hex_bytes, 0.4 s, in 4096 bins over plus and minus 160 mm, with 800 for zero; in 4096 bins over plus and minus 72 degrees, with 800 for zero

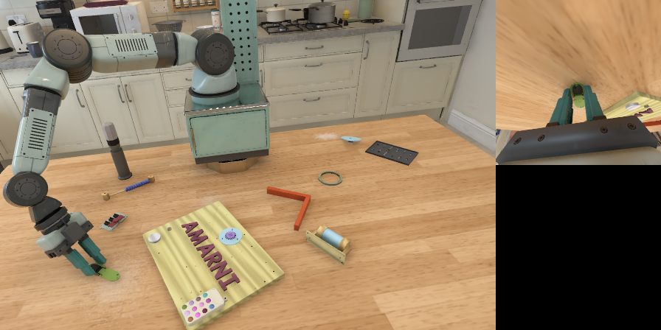R -399 558 471, 44 88 -18, 38 0 93, 25. Camera 575, -4 54 84, 100 7 0

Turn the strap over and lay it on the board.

7C880077F800800800CA2
